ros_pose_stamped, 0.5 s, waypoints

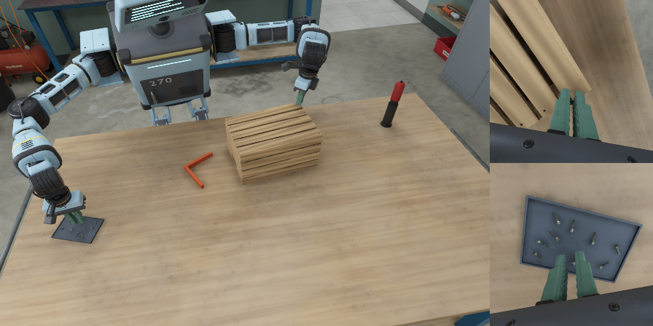R 588 -433 34, -1 0 -100, -1 -100 0, 12. L 415 451 187, -11 -11 -99, -71 71 0, 6. Base. Camera 1342 -27 931, -66 17 -73, 30 95 -4
right_pose: {position: {x: 0.5879, y: -0.4334, z: 0.0336}, orientation: {x: -1.000, y: 0.003, z: 0.004, w: 0.002}}
right_gripper: {position: 0.0118}
left_pose: {position: {x: 0.4150, y: 0.4511, z: 0.1873}, orientation: {x: 0.382, y: -0.921, z: 0.031, w: 0.072}}
left_gripper: {position: 0.0062}
base: {forward: 0.0000, left: 0.0000, turn_left: 0.000}

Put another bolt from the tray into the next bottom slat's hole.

right_pose: {position: {x: 0.5880, y: -0.4330, z: 0.0347}, orientation: {x: -1.000, y: 0.001, z: 0.003, w: 0.002}}
left_pose: {position: {x: 0.4160, y: 0.4506, z: 0.1832}, orientation: {x: 0.382, y: -0.921, z: 0.031, w: 0.072}}
left_gripper: {position: 0.0000}
